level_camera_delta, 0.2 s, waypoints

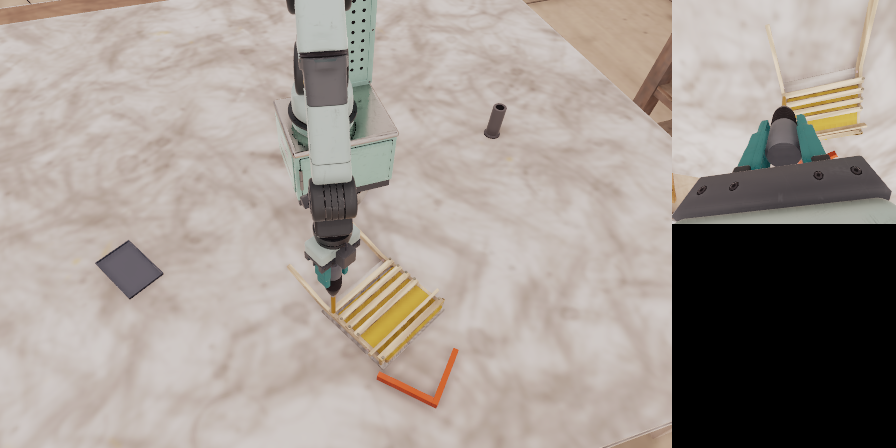R -6 818 528, 0 100 1, 74 0 67, 36. Camera 1010, 0 78 62, 100 0 0

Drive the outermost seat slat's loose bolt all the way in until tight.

R499499500500500500464
